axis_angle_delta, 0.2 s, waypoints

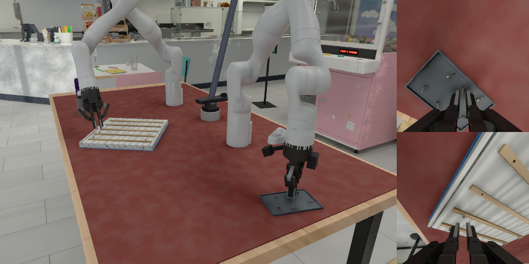R 556 25 71, -4 44 -90, -100 0 5, 12. L 154 732 33, 0 0 -100, -86 -51 0, 10. Camera 730 1251 489, -44 -82 -36, -88 47 0

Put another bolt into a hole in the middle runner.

left position: 0.0 0.0 -0.4; rotation: 0.87 -0.34 -0.35 0.1
